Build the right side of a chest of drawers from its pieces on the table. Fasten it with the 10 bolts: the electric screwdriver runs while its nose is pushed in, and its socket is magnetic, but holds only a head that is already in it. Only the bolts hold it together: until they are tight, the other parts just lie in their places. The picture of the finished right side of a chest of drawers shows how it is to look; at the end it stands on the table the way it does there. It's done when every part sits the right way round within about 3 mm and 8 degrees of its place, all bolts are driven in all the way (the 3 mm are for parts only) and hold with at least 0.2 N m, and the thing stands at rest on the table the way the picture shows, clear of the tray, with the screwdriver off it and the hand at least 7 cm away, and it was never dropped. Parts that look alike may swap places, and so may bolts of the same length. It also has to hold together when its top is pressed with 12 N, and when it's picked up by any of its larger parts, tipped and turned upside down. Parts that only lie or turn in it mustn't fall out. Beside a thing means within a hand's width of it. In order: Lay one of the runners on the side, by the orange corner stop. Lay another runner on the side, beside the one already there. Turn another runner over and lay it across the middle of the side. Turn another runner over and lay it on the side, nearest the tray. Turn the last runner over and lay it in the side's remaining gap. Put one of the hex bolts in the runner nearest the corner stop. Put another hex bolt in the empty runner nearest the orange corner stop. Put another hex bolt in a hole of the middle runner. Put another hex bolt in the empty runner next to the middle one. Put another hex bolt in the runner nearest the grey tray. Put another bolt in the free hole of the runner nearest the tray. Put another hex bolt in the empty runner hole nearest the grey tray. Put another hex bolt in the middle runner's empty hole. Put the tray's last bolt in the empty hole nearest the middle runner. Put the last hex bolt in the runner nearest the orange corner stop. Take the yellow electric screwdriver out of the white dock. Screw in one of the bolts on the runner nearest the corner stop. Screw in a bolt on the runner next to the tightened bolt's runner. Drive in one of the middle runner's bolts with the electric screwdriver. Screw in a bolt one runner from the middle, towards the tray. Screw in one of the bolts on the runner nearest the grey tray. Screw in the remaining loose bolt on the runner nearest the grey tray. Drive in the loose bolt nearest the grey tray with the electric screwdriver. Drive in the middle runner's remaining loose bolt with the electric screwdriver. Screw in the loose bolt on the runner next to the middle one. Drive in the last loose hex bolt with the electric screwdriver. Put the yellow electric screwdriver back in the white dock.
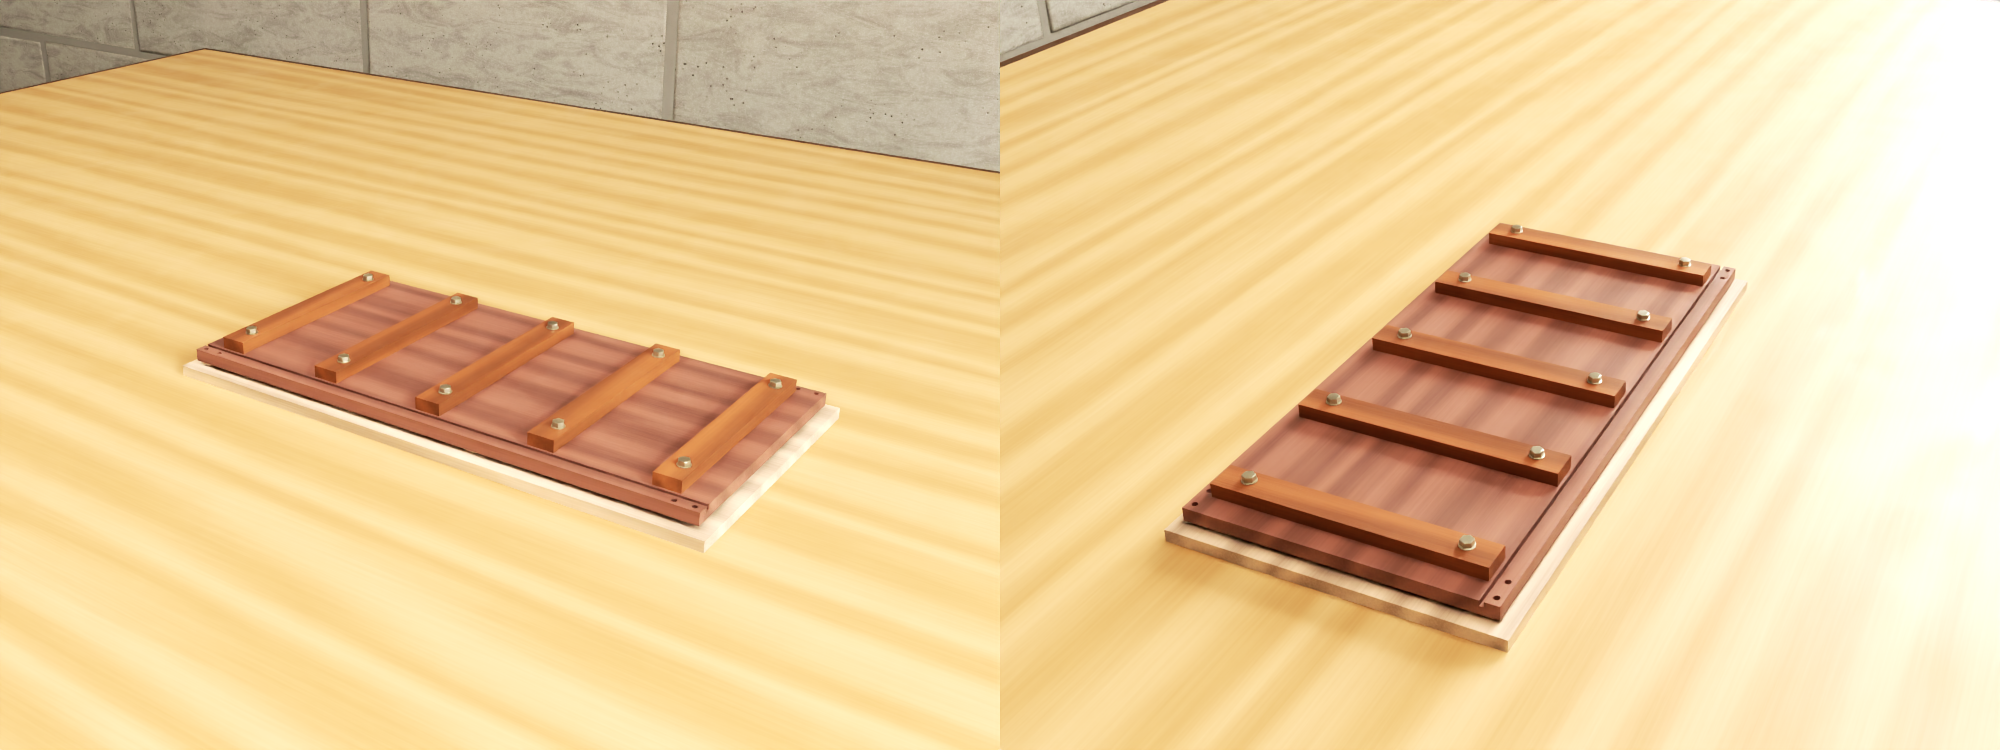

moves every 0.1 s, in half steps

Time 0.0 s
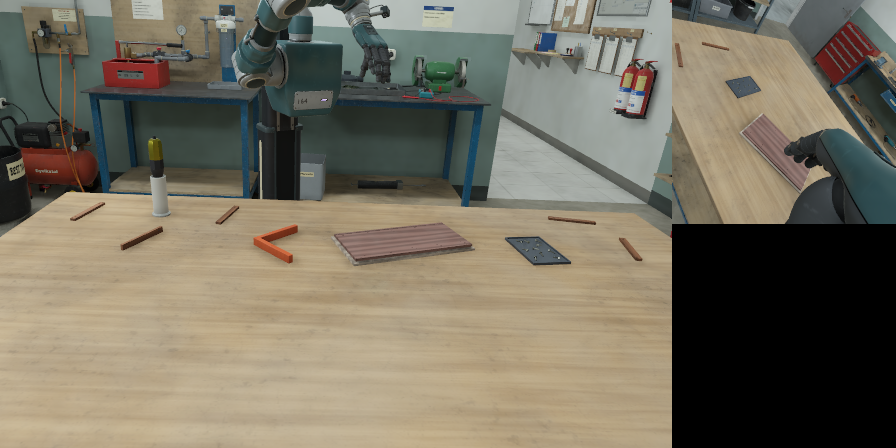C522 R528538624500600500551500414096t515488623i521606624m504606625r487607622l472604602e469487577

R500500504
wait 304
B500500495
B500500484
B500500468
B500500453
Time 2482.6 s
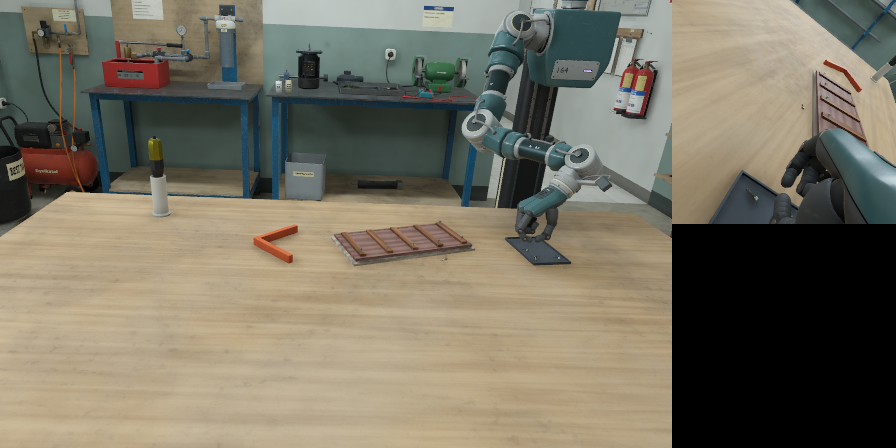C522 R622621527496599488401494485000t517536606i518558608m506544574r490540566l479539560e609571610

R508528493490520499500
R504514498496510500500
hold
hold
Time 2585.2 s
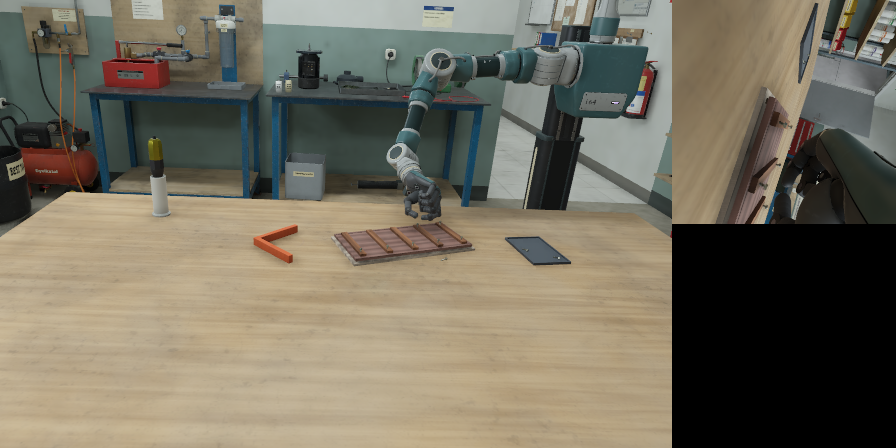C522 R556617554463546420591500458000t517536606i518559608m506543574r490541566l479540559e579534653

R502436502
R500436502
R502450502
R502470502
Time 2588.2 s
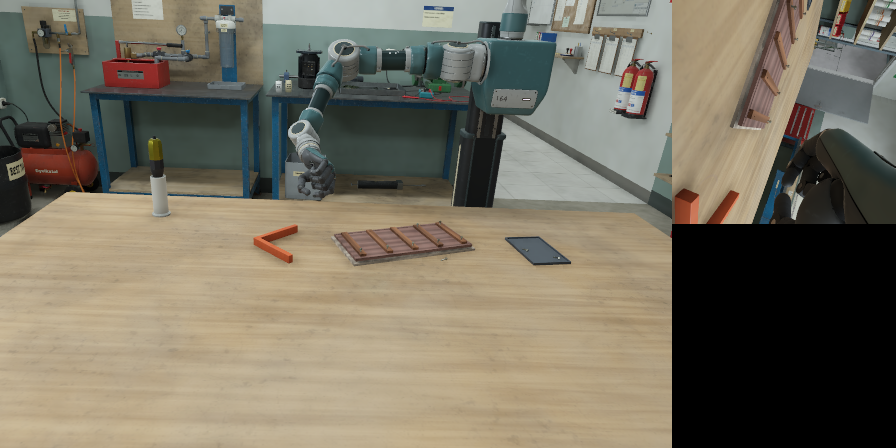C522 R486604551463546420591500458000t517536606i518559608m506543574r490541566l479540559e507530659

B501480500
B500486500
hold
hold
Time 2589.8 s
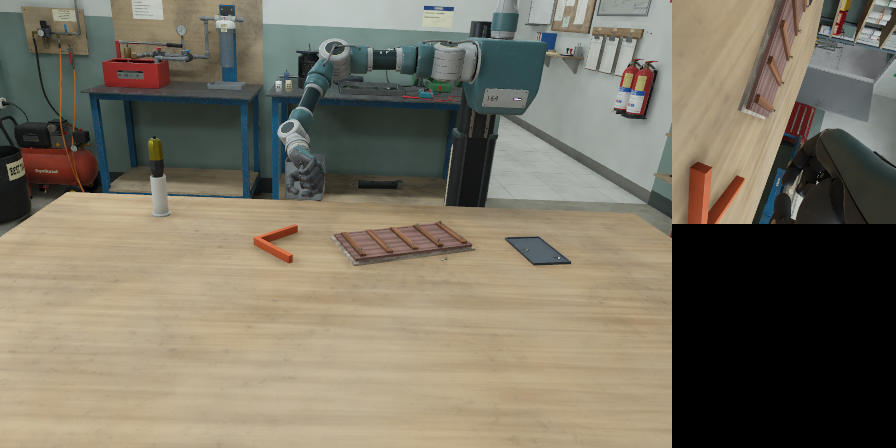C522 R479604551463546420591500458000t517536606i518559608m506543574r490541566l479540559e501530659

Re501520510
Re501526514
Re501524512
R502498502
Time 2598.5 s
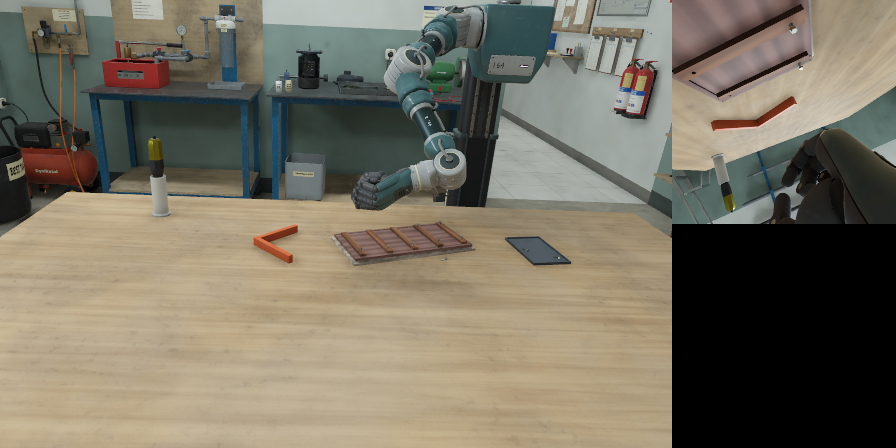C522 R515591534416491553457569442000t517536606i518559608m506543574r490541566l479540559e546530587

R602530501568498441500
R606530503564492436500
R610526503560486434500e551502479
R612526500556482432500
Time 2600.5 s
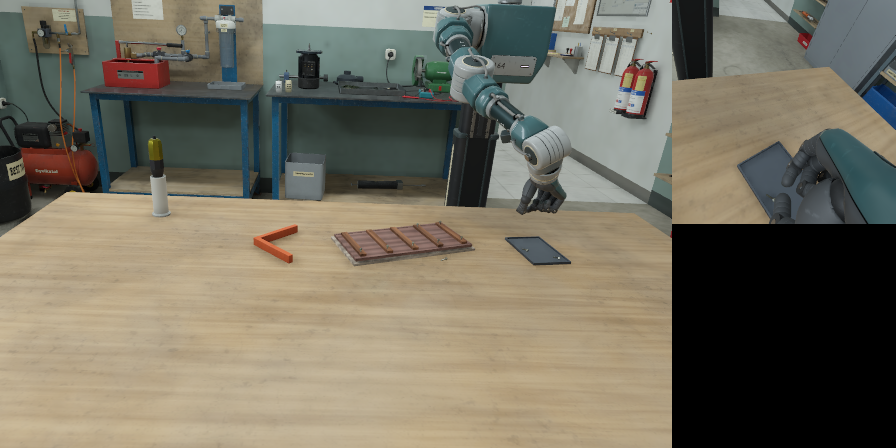C522 R617603531481597518577504563000t517536606i518559608m506543574r490541566l479540559e585532577

R542488503496492476500
R532490506499494480500
R524492504499494486500
R514494505499496492500
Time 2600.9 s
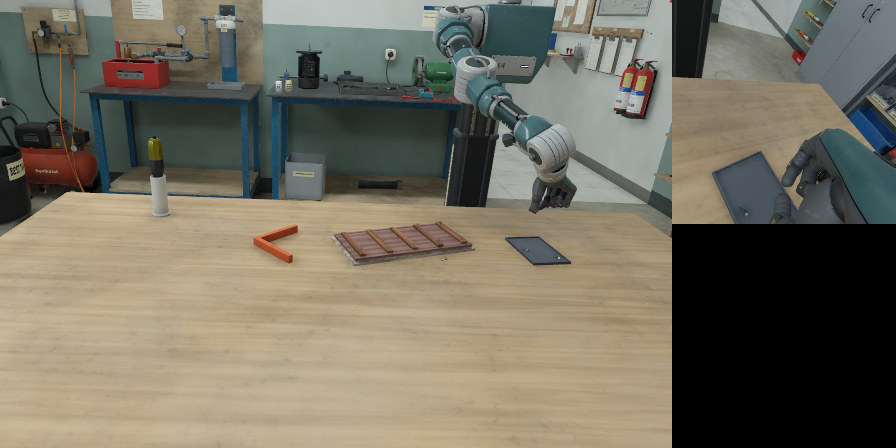C522 R623601531493598516574495567000t517536606i518559608m506543574r490541566l479540559e587532577

R508496505
hold
hold
hold
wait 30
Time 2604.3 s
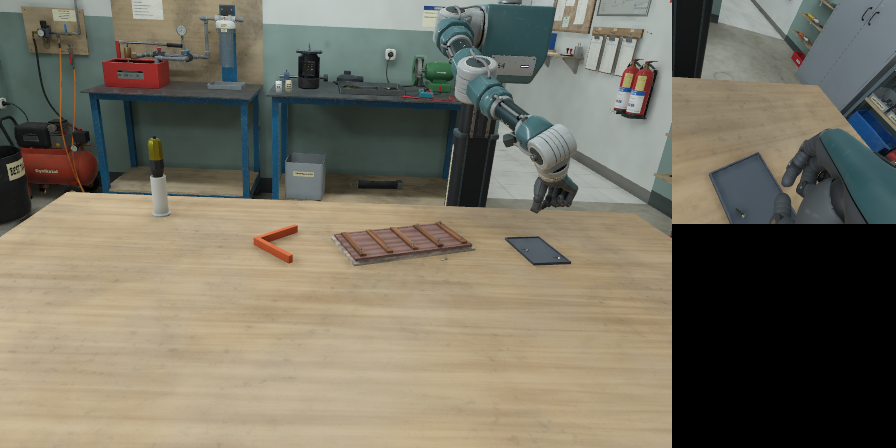C522 R623601531493598516574494567000t517536606i518559608m506543574r490541566l479540559e587532577

Re494504498
hold
R500496504e484510497
R502494504500500498500e484512497
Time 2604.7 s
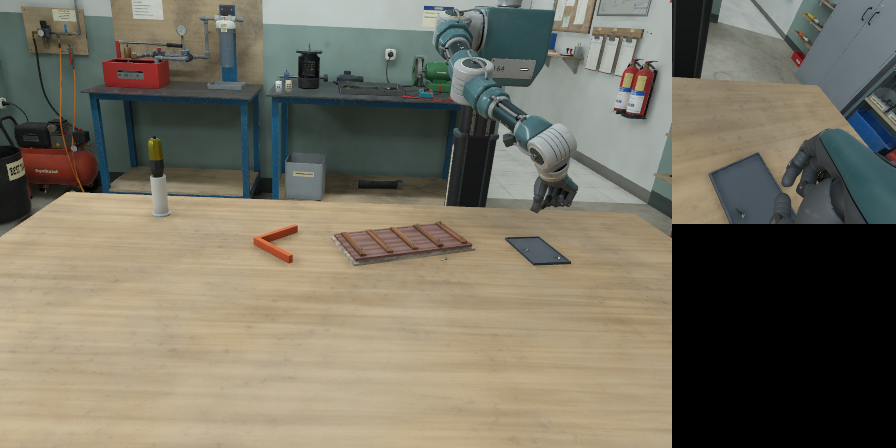C522 R623601531493599516574494567000t517536606i518559608m506543574r490541566l479540559e585533577

Re482518497
Re486518497
Re488520497
Re488520497
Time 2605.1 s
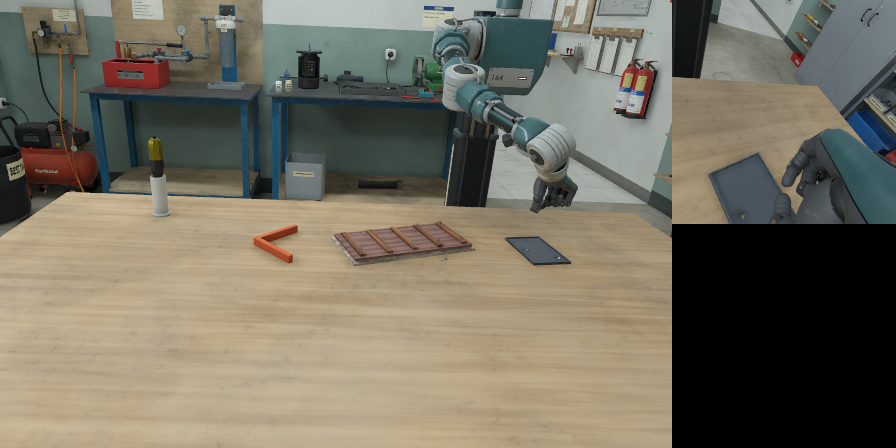C522 R624601531494599516574494567000t517536606i518559608m506543574r490541566l479540559e580537576

Re488522497
Re488524497
Re490526497
Re490526497
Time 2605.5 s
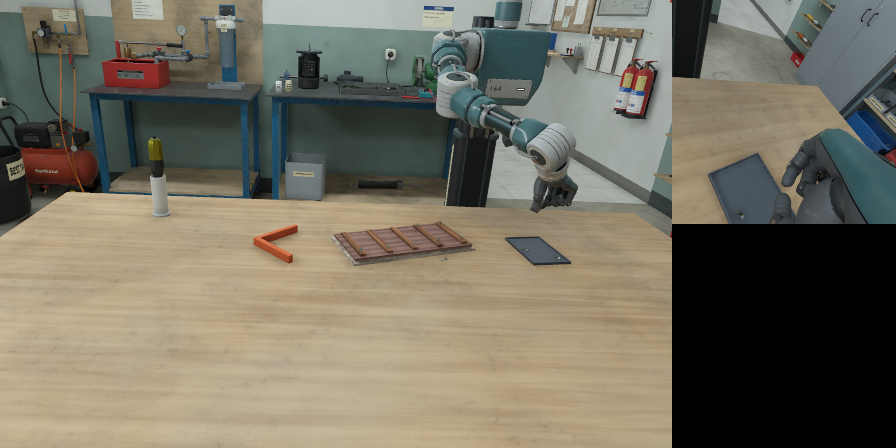C522 R624601531494599516574494567000t517536606i518559608m506543574r490541566l479540559e576541575

Re492526497
Re494526496
Re494528496
Re494528496
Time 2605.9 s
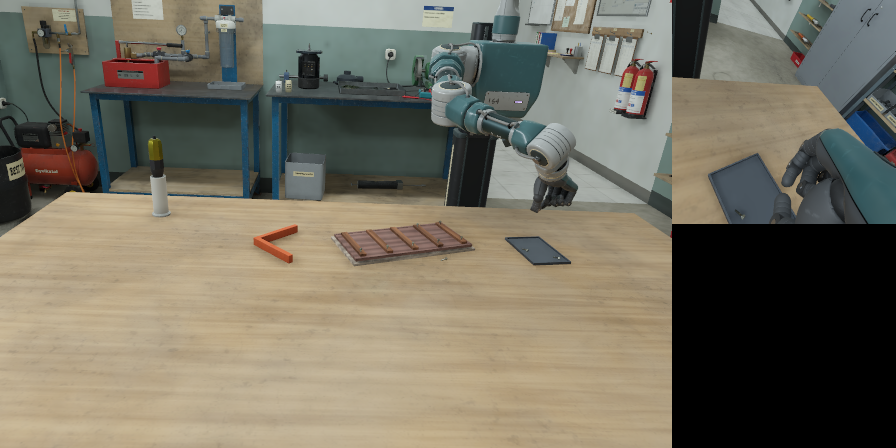C522 R624601531494599516574494567000t517536606i518559608m506543574r490541566l479540559e573547575

Re496528496
R502498502e498528496
Re500528496
Re500526496
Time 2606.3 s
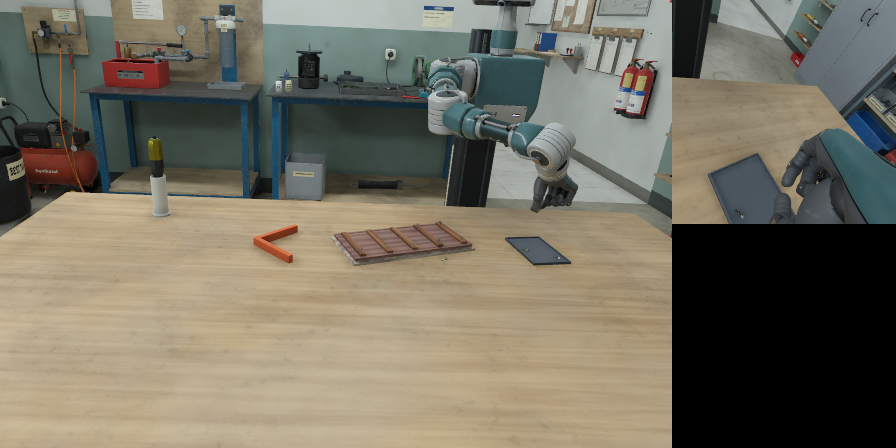C522 R624601531494599516574494567000t517536606i518559608m506543574r490541566l479540559e572552574

Re500524496
Re502524498
hold
Re504522498
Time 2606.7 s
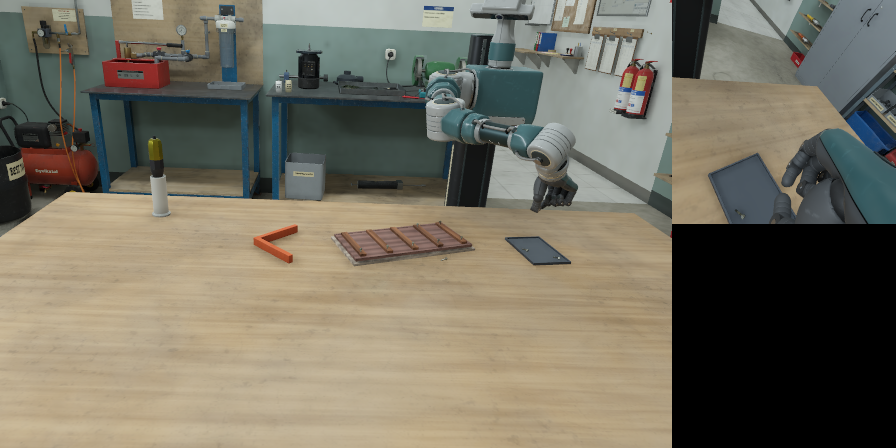C522 R623601531494599516574494567000t517536606i518559608m506543574r490541566l479540559e571556574

hold
R502504504e504526498
hold
Re504520498
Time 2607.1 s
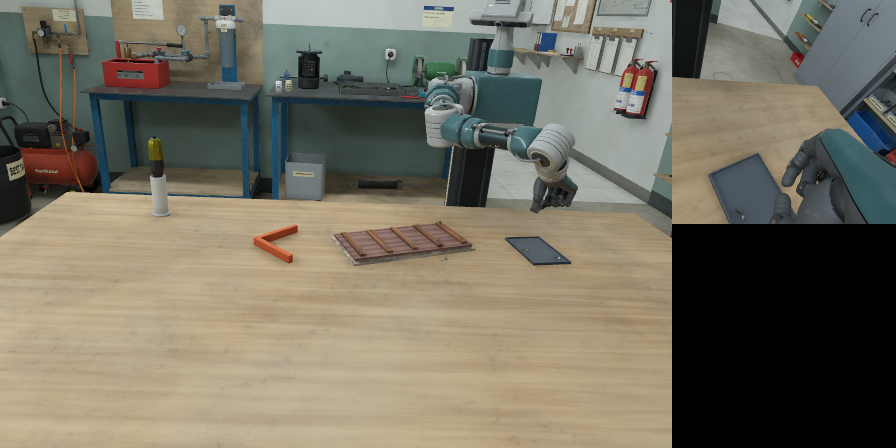C522 R624601531494599516574494567000t517536606i518559608m506543574r490541566l479540559e571560574

hold
Re506516498
R502498502
hold
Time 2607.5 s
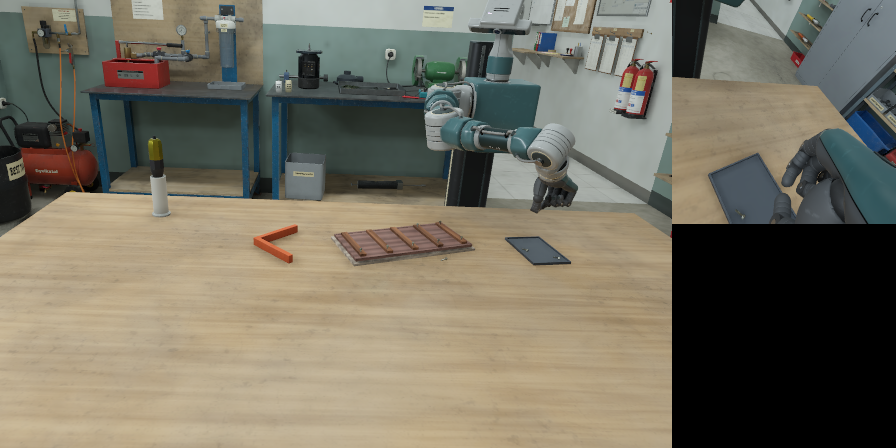C522 R624601531494599516574494567000t517536606i518559608m506543574r490541566l479540559e571563574

hold
hold
hold
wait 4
R500492504
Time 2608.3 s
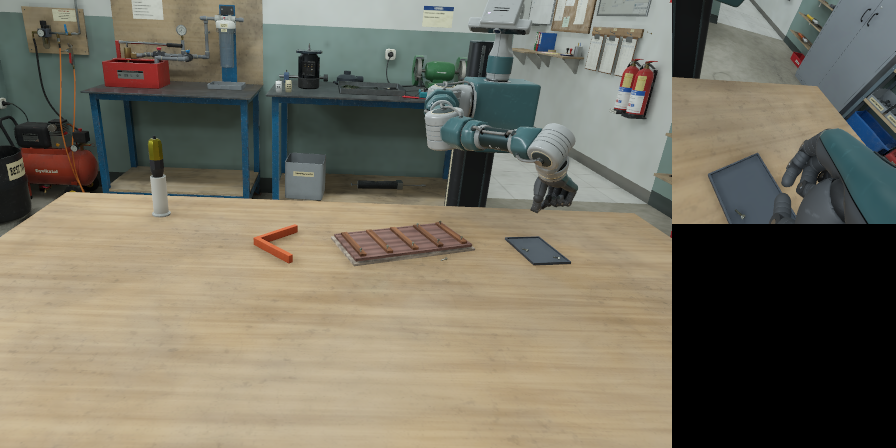C522 R624601531494599516574494567000t517536606i518559608m506543574r490541566l479540559e571562574

R500474504
R500448504
R502424502
R502418504
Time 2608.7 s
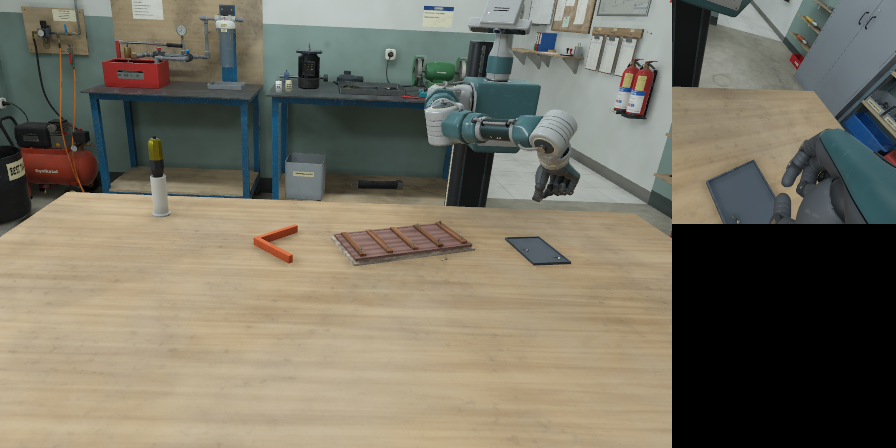C522 R623594531494599516574494567000t517536606i518559608m506543574r490541566l479540559e572558574

R502432504e514458499
R502456504
R502478502
hold
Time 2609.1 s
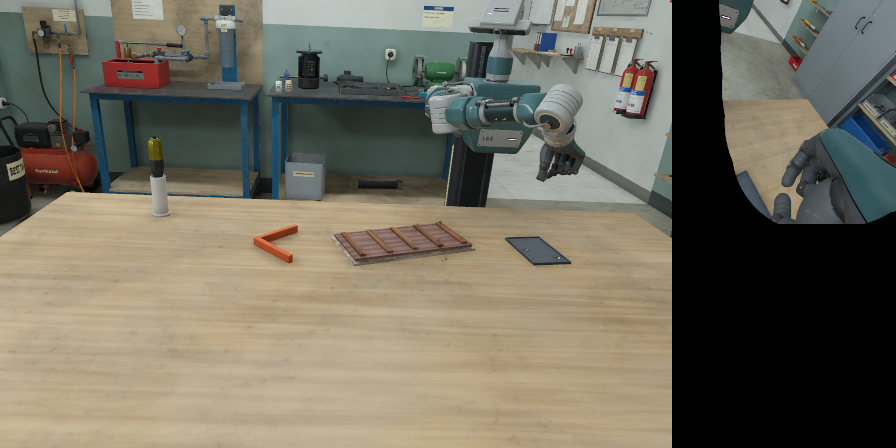C522 R624582531494599516574494567000t517536606i518559608m506543574r490541566l479540559e573552574

hold
hold
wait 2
R502502502498502502500
R502508498496506504500
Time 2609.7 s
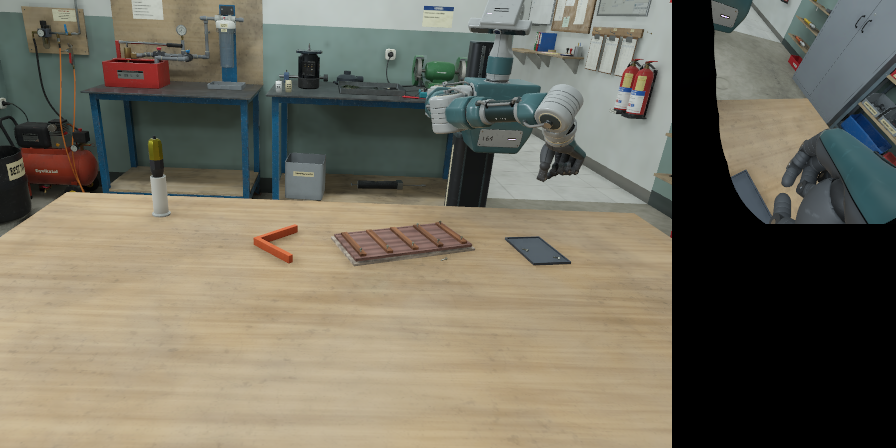C522 R624583531493599515575495566000t517536606i518559608m506543574r490541566l479540559e573552574

R503516492494510506500
R503524488493516509500
R505532484489520511500
R505538478485524511500
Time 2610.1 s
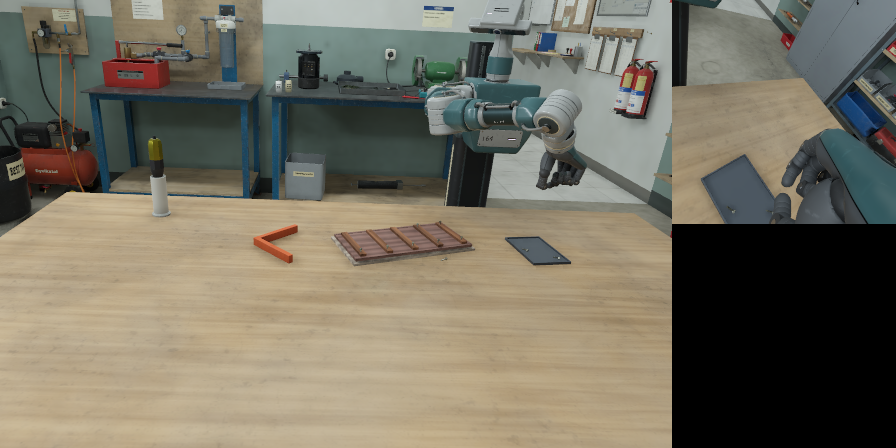C522 R624588528489599510582503557000t517536606i518559608m506543574r490541566l479540559e572553574

R506542472483528513500
R506546466481532513500
R505550460477536512500e486526501
R503554454471538510500
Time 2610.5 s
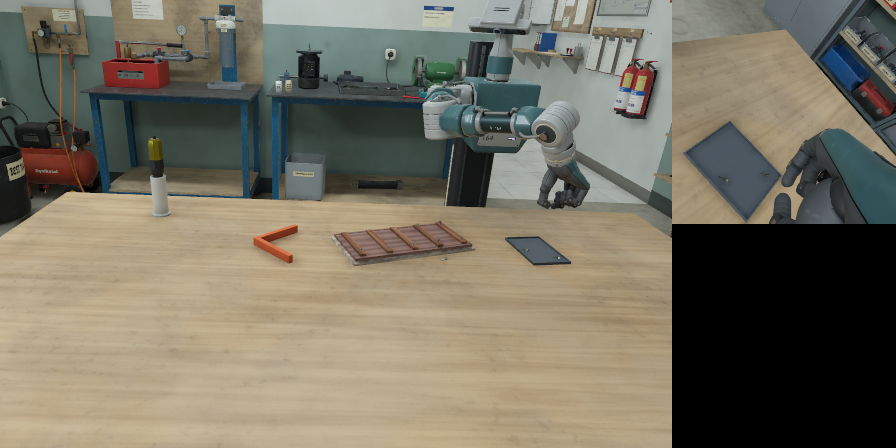C522 R624598519481598500592517536000t517536606i518559608m506543574r490541566l479540559e569556574

R503554450468540508500
R502552446464542506500
R506544441460542501500e476532508
R508540439456540495500
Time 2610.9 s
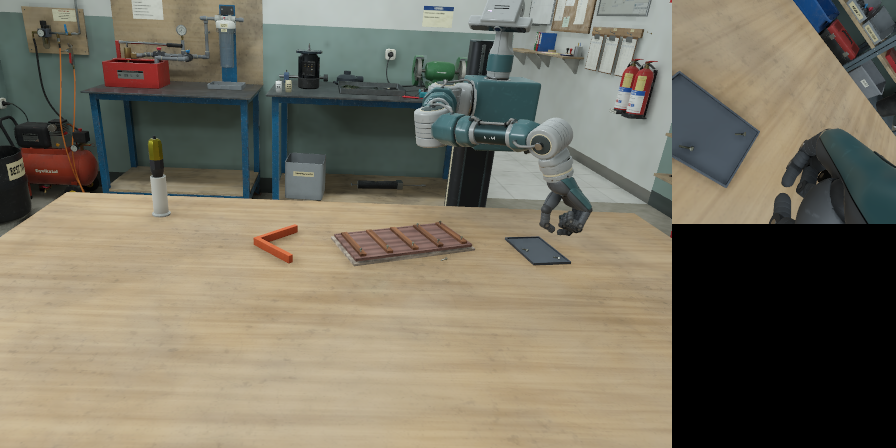C522 R625608507476595482597525503000t517536606i518559608m506543574r490541566l479540559e564561575

R514530439453538489500
R518522443451534483500
R527506448448528475500
R533494458448520469500
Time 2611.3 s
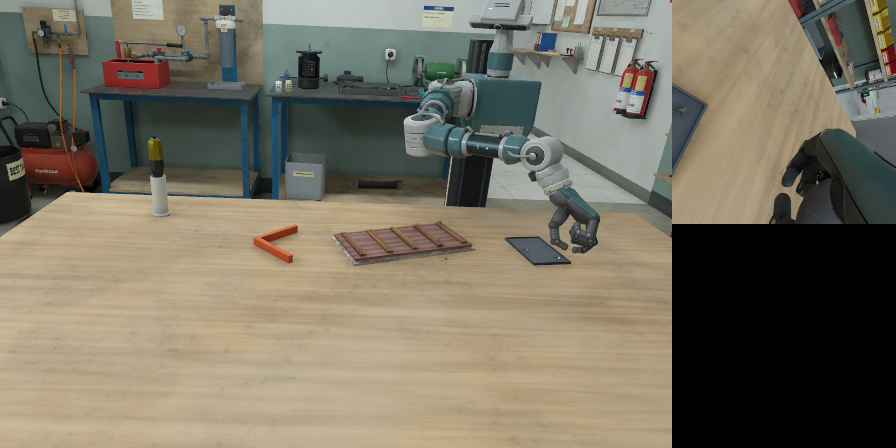C522 R629611494481588457596508475000t517536606i518559608m506543574r490541566l479540559e559568578

R544480469449512463500
R551466481449504457500e469536514
R556454492451496453500e471528514
R556444504455488451500e475522514
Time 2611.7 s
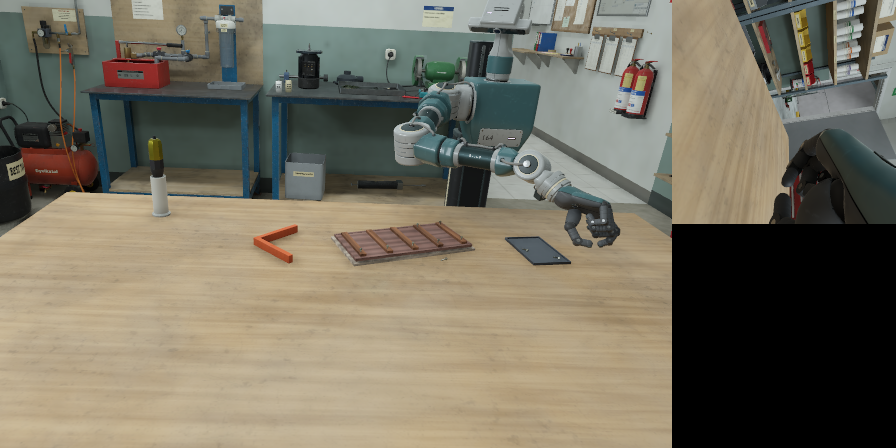C522 R639603489504571430593471476000t517536606i518559608m506543574r490541566l479540559e553575581

R557434512459480453500e485516511
R555436520461474457500e490512507
R552436523465468460500
R548442529470460468500e506494496
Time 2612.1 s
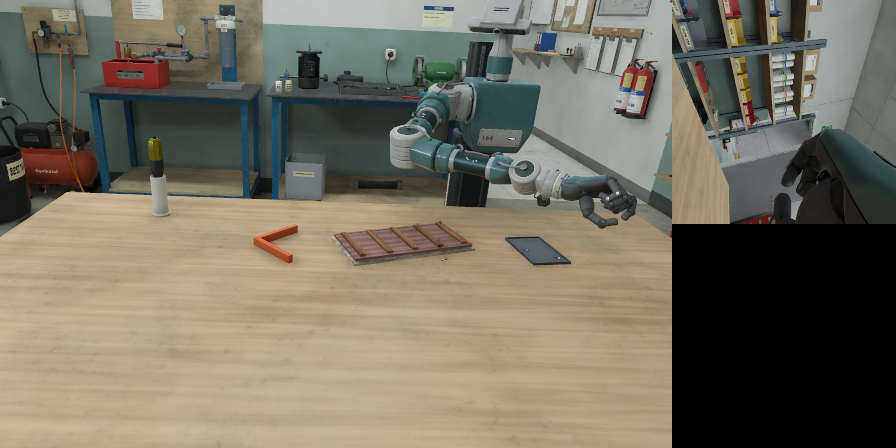C522 R651589493537546419582442504000t517536606i518559608m506543574r490541566l479540559e550577582

R544448531474456476500
R543460539479450485500e519480487
R539470545485446493500e525480484
R536488554494444502500e529476484
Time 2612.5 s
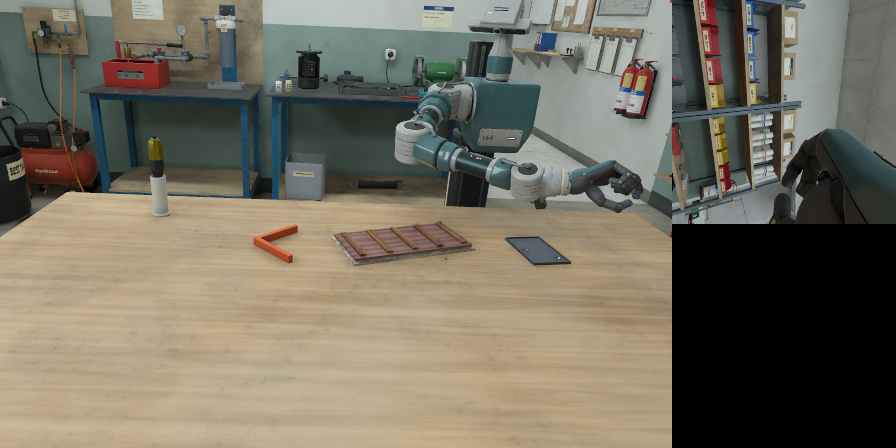C522 R660582501567532433568438538000t517536606i518559608m506543574r490541566l479540559e553574580

R528502560501442514500e531468482
R519518567506442524500e531466482
R504530566512444533500e531466484
R490538563517450541500e533466486
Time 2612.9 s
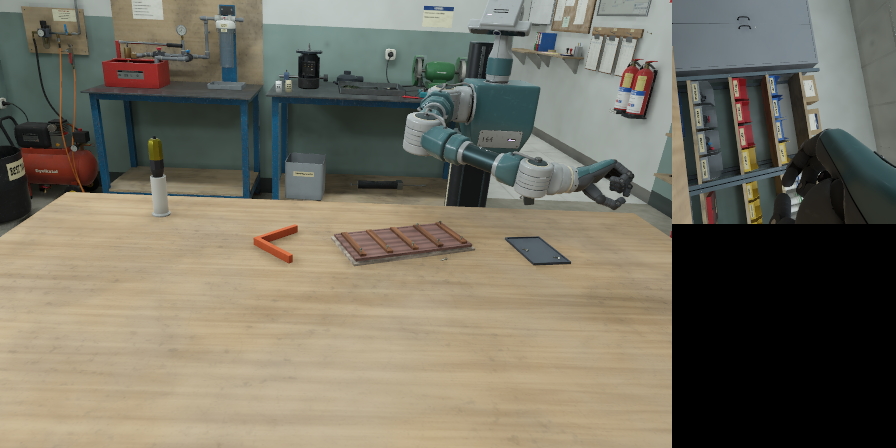C522 R663586513580544460560445558000t517536606i518559608m506543574r490541566l479540559e558567577

R474544556519456549500e533468488
R461544551522462555500e531466490
R449544544522468559500e531470490
R440538534522476561500
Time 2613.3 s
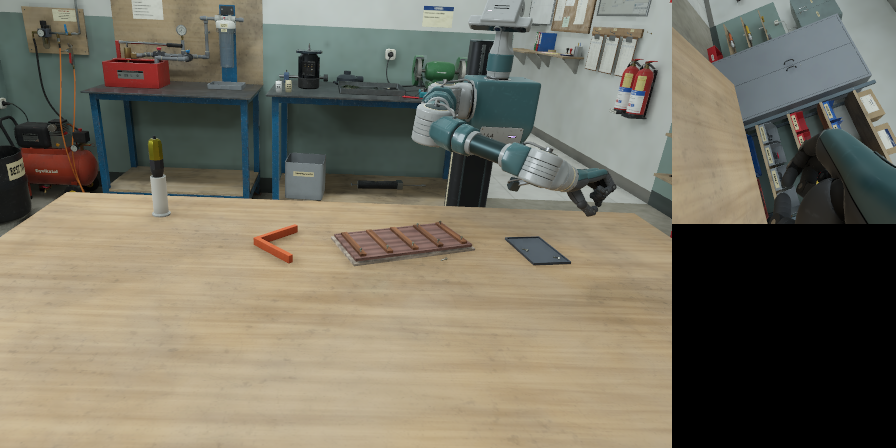C522 R653597525562578491561460568000t517536606i518559608m506543574r490541566l479540559e564561575

R434528527522482559500e528472492
R433522523520488557500
R433512517518492555500e526484494
R437504512515496551500
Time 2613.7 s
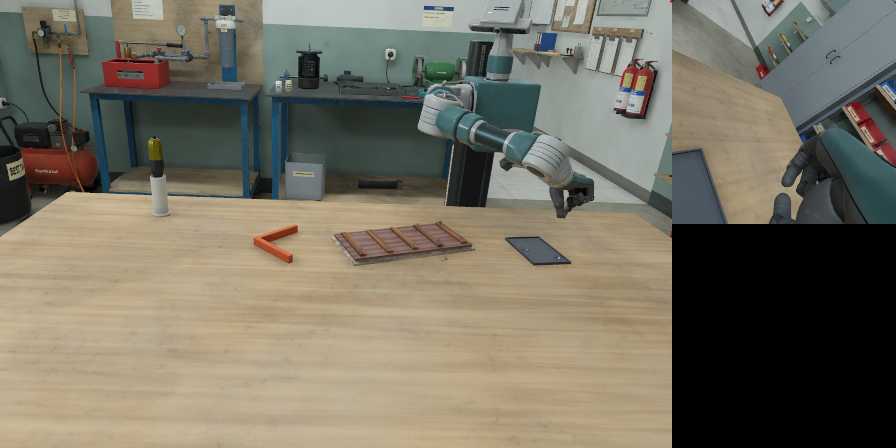C522 R638602529527596506568476569000t517536606i518559608m506543574r490541566l479540559e567555575

R443502512513498547500
R450494507511500539500e520484497
R458494507508500534500
R468496506508502528500
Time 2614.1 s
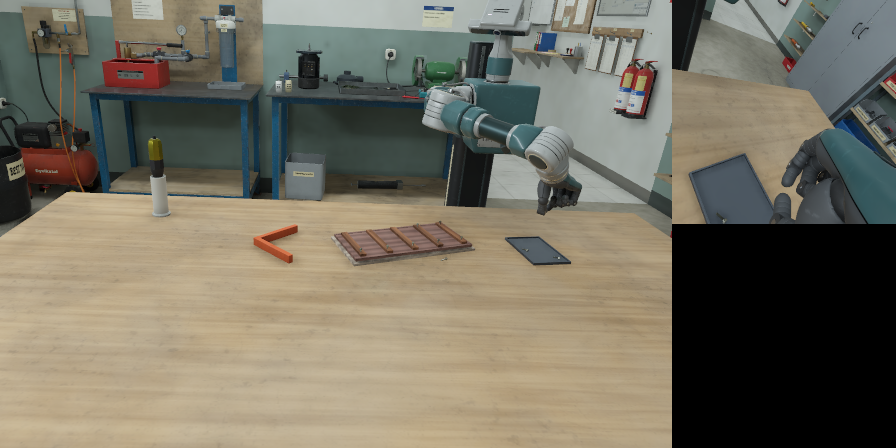C522 R627602531502599514573490567000t517536606i518559608m506543574r490541566l479540559e570552574

R476494506505502522500
R486496503503500512500
R494498502500500506500
hold
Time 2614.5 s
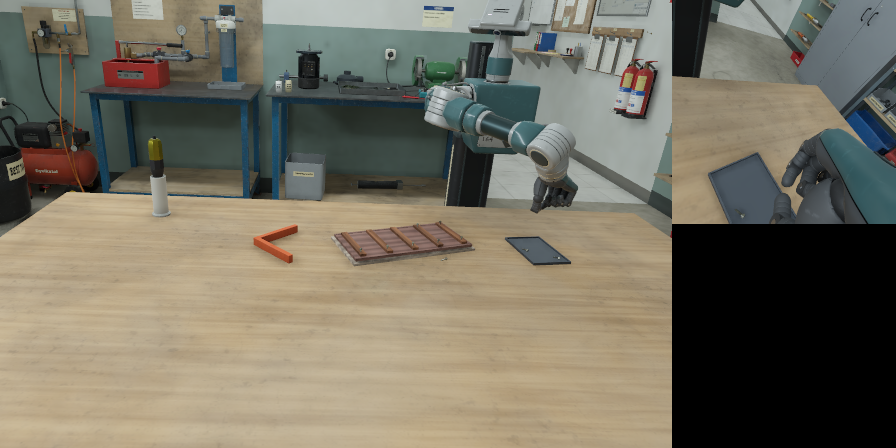C522 R624601531494599516574494567000t517536606i518559608m506543574r490541566l479540559e572550574

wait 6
R502502502
R502516502
R502536502i500499500
R502562504
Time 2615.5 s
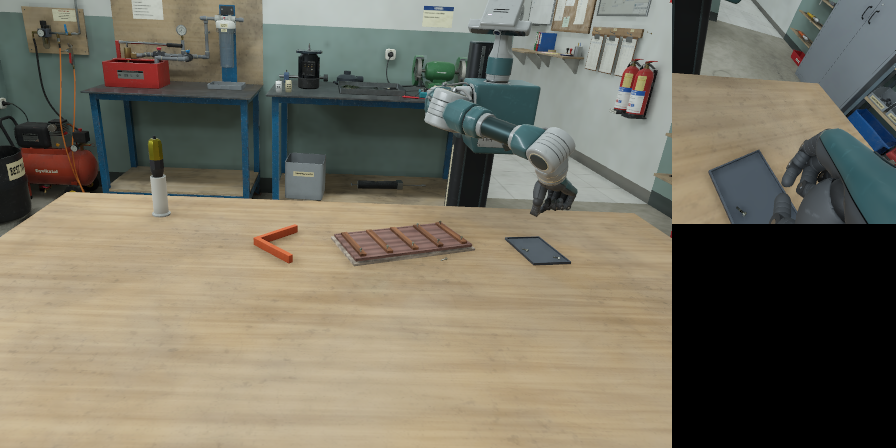C522 R624605531494599515574494567000t517536606i518559608m506543574r490541566l479540559e572552574

R502576504
R502582504
R502574502t500499500
R502558502t500501500
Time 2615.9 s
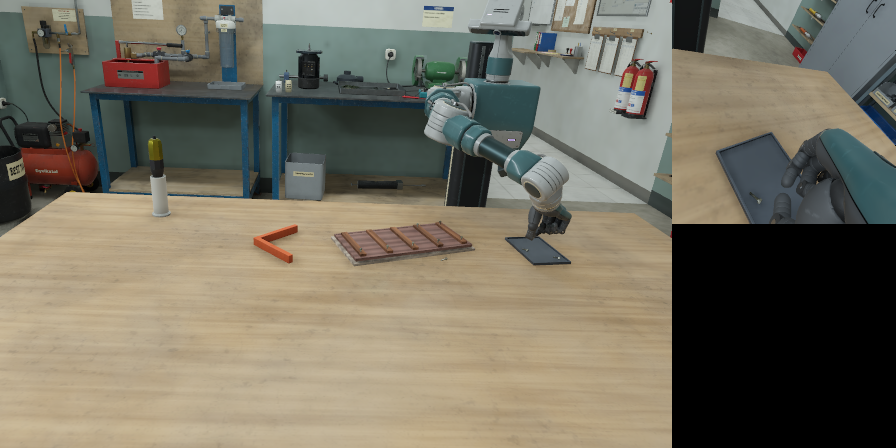C522 R624618531494599516574494567000t517536606i518558608m506543574r490541566l479540559e573560573

R500538502
R500518502t500501500
hold
hold
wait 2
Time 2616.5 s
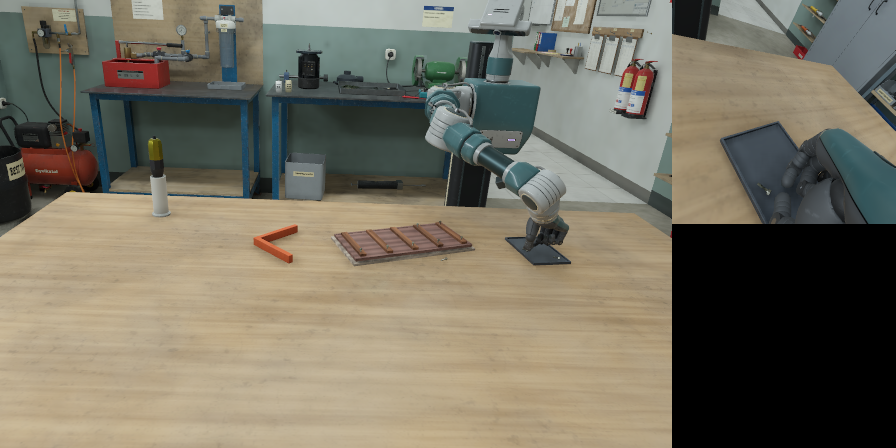C522 R624625531494599515574494567000t518536606i518558608m506543574r490541566l479540559e574563573

hold
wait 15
R500500504496500500500
R500500506492498501500
R497500510488498501500
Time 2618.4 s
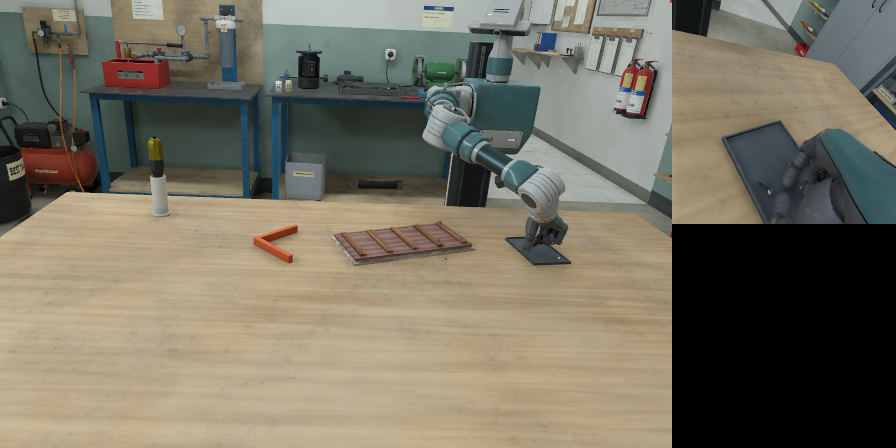C522 R624626531494599512574497567000t518536606i518558608m506543574r490541566l479540559e572562574

R499500512484498501500
R497502512484500503500
R497500510484500503500
R497500510484498501500
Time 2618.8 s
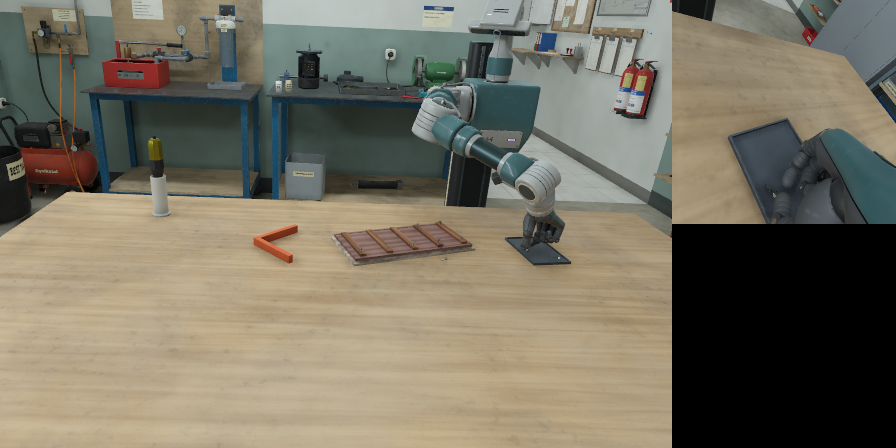C522 R622626532492600501573505568000t518536606i518558608m506543574r490541566l479540559e565558575

R497502510484498501500
R499504510486498501500
R501508508490500501500
R500508506494500500500
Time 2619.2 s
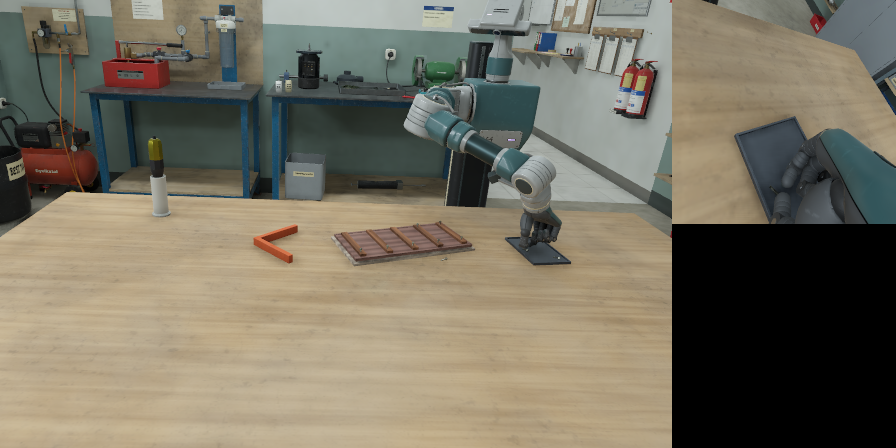C522 R622627533492599493573511568000t518536606i518558608m506543574r490541566l479540559e560556577

hold
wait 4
R500502502
R502506502
R502508502
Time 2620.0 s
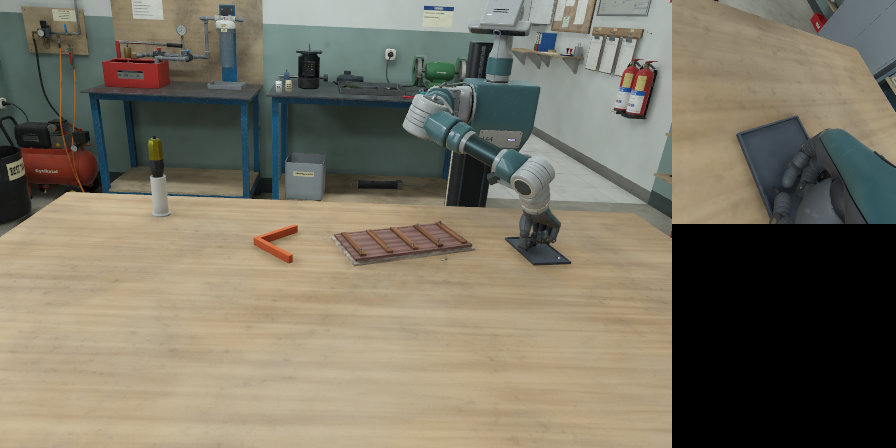C522 R622628534492599492573512568000t518536606i518558608m506543574r490541566l479540559e559556577

R502508502
R502506502
R502498502
hold
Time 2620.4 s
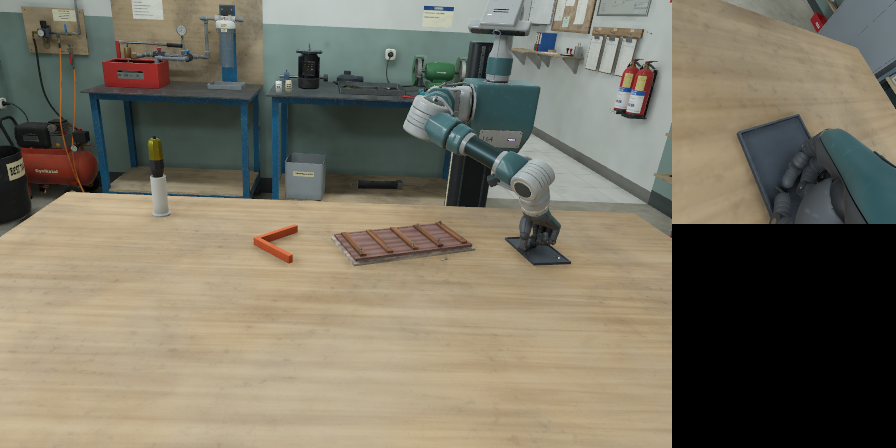C522 R622629534492599492573512568000t518536606i518558607m506543574r490541566l479540559e559557577

hold
hold
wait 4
R502500504
R507500508
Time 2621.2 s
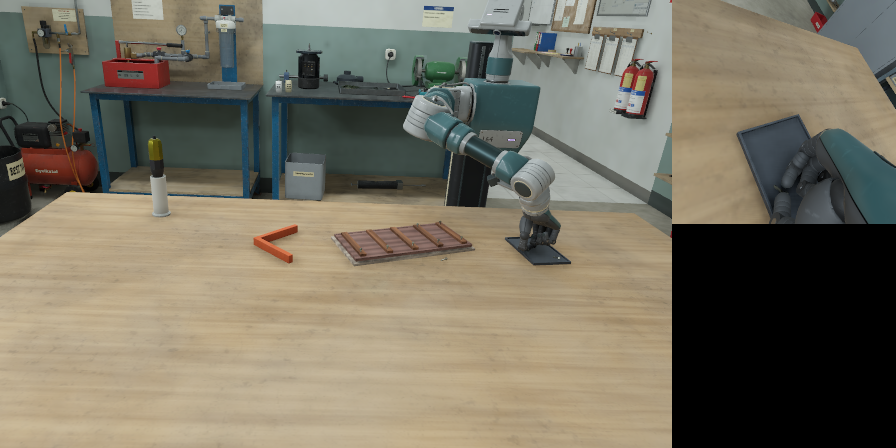C522 R622629534492599492573512568000t518536606i518558608m506543574r490541566l479540559e559557577

R511498509
R513498511
R513498511
R511496509
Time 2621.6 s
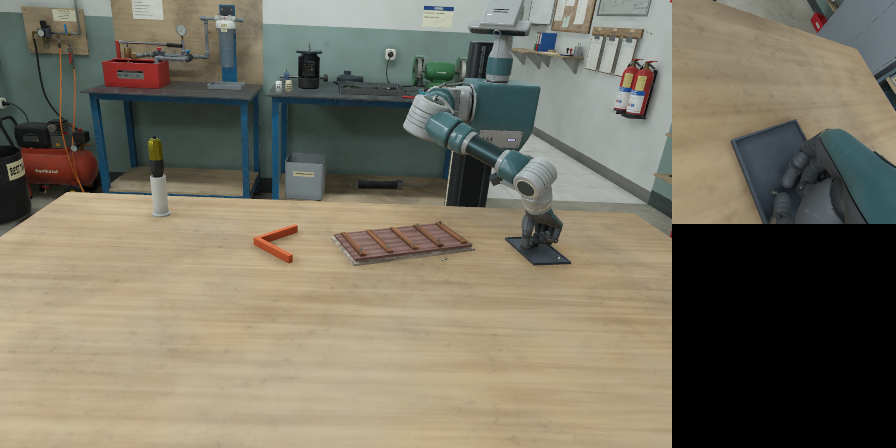C522 R624629536492599492573512568000t518536606i518558608m506543574r490541566l479540559e559557577

R506490506502500500500
R502484500506500500500
R502484498510500499500
R504488496512500499500
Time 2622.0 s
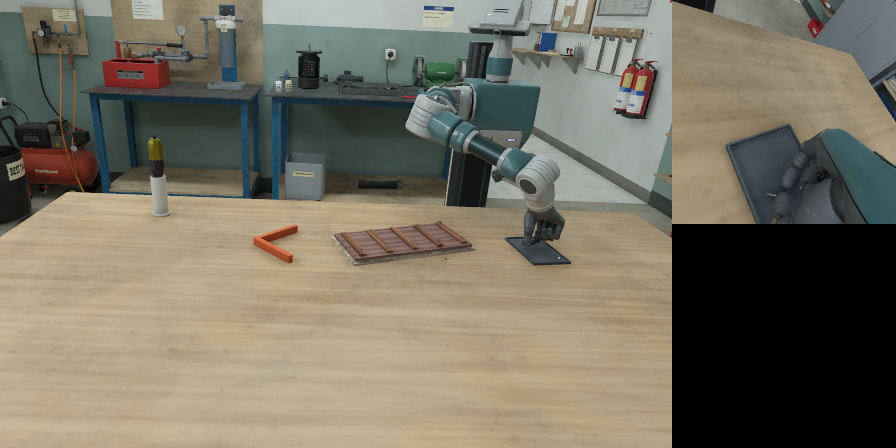C522 R625626536492600496573508568000t518536606i518558608m506543574r490541566l479540559e561556576

R504492496514500499500
R506492496516502499500
R506492496516502499500
R506492496516502499500
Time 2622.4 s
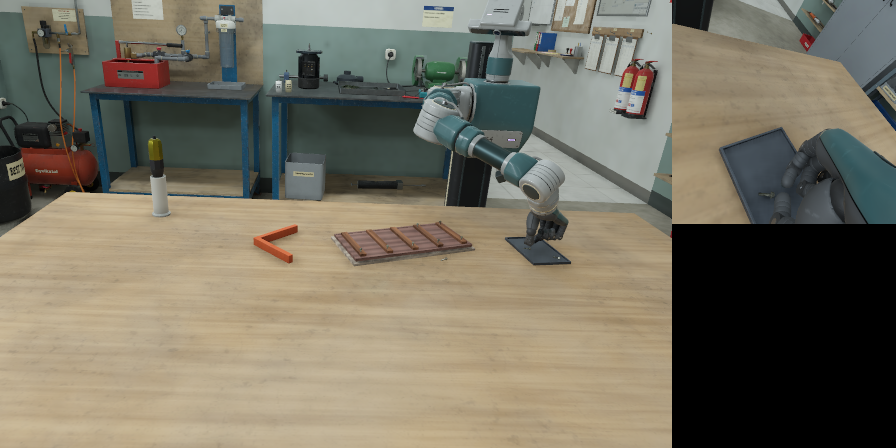C522 R625625535493600506573501568000t518536606i518558608m506543574r490541566l479540559e566559575

R504492496514500499500
R504492498514500499500
R504494500510500499500
hold
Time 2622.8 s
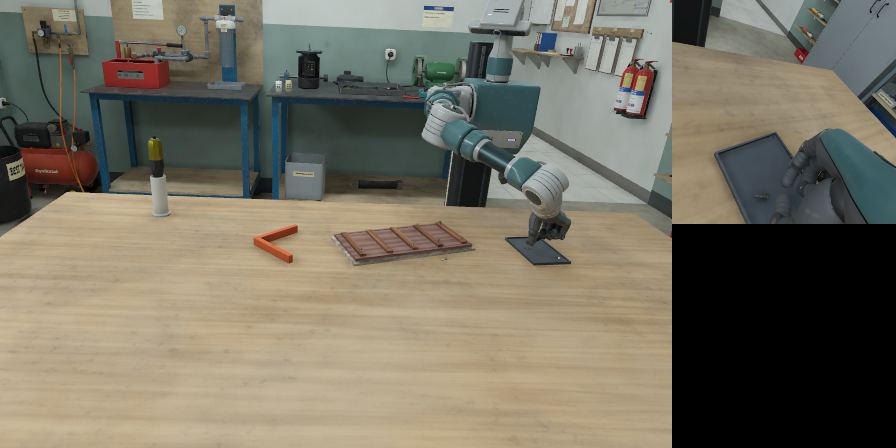C522 R626623534494599516573494568000t518536606i518558608m506543574r490541566l479540559e571561574

hold
hold
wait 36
R500500504500496500500
R498502504500490500500
